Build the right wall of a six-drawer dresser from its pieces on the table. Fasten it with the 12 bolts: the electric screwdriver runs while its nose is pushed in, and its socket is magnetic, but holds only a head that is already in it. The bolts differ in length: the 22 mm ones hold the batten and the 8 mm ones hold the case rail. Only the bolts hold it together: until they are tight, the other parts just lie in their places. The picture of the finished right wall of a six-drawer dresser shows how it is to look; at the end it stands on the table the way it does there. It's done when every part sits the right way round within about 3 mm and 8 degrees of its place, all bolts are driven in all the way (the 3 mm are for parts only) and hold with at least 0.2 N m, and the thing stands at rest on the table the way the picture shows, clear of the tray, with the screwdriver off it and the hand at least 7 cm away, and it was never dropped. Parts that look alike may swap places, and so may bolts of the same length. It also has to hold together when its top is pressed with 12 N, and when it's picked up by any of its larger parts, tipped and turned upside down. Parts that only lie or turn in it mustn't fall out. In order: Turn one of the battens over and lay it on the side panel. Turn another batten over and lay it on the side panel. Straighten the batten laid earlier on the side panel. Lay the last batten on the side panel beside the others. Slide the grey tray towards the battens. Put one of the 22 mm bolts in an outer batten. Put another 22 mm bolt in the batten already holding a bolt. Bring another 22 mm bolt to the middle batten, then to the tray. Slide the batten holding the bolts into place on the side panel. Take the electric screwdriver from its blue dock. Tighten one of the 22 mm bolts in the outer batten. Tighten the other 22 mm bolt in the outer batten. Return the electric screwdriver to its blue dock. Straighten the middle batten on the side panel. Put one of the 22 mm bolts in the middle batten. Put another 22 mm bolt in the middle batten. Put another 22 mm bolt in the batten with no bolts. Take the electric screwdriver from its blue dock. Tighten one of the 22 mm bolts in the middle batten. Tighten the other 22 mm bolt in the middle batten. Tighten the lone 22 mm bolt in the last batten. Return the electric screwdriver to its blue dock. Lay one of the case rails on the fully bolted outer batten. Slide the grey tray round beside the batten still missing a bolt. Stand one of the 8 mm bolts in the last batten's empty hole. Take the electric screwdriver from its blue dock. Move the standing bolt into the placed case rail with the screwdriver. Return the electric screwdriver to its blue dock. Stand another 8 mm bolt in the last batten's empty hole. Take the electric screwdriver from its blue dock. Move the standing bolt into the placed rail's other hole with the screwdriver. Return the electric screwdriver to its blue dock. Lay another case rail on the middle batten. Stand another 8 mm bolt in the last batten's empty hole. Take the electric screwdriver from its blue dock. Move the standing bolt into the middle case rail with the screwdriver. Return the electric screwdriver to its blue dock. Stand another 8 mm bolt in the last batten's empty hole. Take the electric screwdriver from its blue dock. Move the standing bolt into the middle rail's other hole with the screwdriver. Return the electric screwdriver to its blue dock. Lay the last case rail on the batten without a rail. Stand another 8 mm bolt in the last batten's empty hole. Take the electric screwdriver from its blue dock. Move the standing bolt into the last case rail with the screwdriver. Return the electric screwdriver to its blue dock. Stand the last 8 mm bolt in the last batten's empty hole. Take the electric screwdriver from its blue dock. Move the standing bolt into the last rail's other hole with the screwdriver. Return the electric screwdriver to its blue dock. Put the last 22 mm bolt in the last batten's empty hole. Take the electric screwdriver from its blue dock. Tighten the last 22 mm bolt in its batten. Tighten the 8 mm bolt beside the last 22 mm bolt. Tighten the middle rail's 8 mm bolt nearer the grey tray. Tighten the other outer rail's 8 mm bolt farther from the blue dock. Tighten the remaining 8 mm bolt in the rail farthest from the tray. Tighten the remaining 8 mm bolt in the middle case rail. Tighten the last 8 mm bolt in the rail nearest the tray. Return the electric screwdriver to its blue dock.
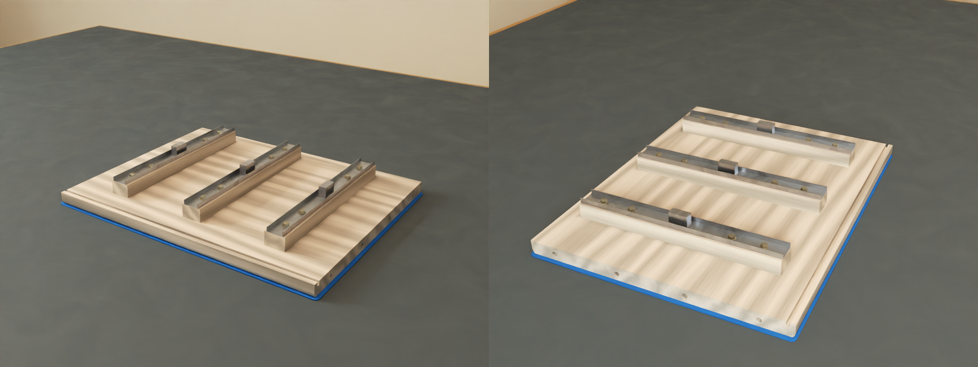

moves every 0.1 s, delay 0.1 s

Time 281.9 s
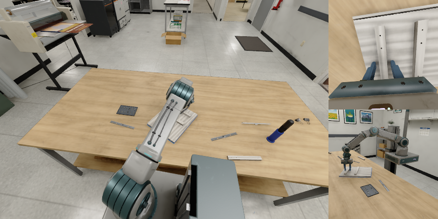C546 R529691428500600500434500425042e514588354 E420547

R500500500500500500460
R500500500500500500472
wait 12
R500499499
R500498499
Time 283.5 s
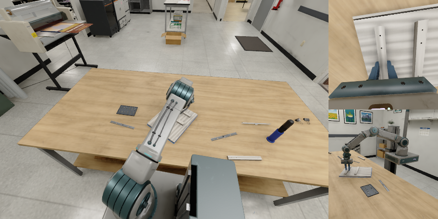C546 R529691428500600499434500425021e514587354 E420547

hold
R500498500
R500498501
R500498500
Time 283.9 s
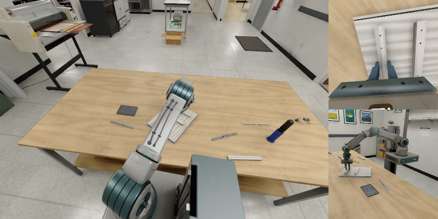C546 R529690428500600499434500425021e514587354 E420547

R500498500
hold
R500498500
R500498500
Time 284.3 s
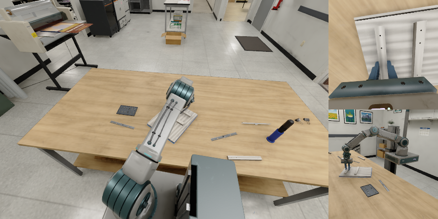C546 R529690428500600499434500425021e514587354 E420547

R500497500
hold
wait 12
R500499500
R500493499500499500500
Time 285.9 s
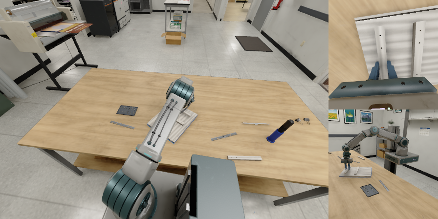C546 R529689428500600500434500425021e514586354 E420547

R499486499
R498482499500498500500
R499483500500497500500
R499493500
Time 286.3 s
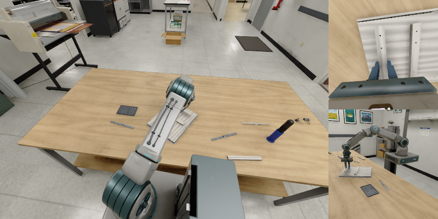C546 R528684428500600500435500424021e514583353 E420547

R499503499500499500500
R499509499
R500509500
hold
